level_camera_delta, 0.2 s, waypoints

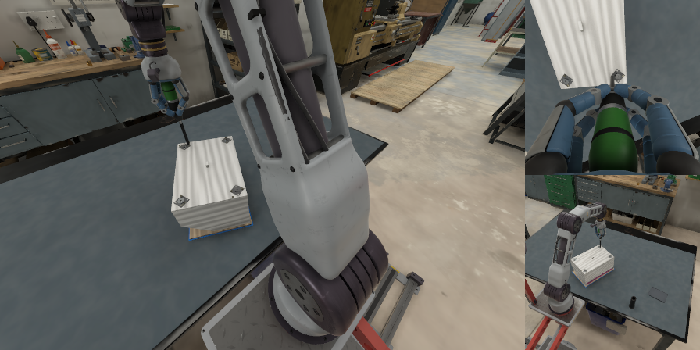R -275 264 549, -1 100 1, -98 -1 -19, 4, tips 19 -10 145, 18 10 145, -18 12 145, -18 -11 145. Base. Camera 570, 0 72 70, 100 0 0

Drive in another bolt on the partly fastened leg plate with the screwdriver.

R500507500500500500496t497526485i505464475m505462474r505538473 B500500500
